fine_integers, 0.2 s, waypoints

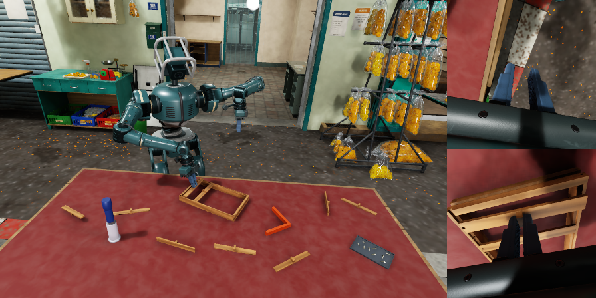R 506 -56 814, 18 18 -97, -60 80 4, 7. L 400 250 1037, 0 1 -100, -92 40 0, 21. Base. Camera 1588 -427 1625, -79 39 -47, 43 90 3
50568,-5636,81435,-9199,27534,1739,671,40029,25021,103727,-17121,26250,46,2071,0,0,0

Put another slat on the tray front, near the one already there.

50580,-5647,81258,-9197,27527,1732,0,40038,25045,103714,-17120,26252,45,2071,7,0,2
